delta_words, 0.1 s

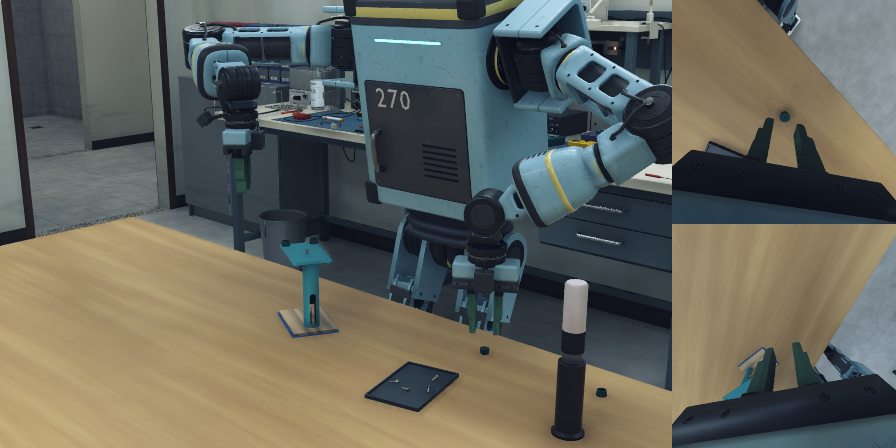R -195 413 1797, 0 100 0, 17 0 98, 24. L 253 598 1474, 1 100 0, 96 -1 -27, 30. Base. Camera 650, 0 27 96, 100 1 0

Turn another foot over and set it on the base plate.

R left 36 down 4 away 26 cw 4 L down 14 tipaway 0 B500500500
